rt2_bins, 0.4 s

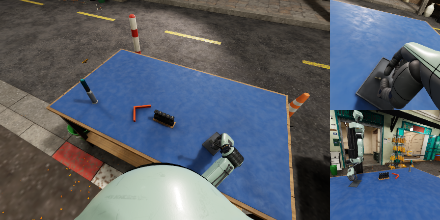R 451 -353 32, 28 25 -93, 65 -76 0, 1, tips 22 42 129, 24 72 130, 8 52 89, -13 49 80. Base. Camera 104 -8 866, 61 -6 -79, -10 -100 0

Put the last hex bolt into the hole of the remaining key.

0 128 127 119 129 126 127 253 128 128 128 128 128 128 128 128 128 128 128 128 128 128 128
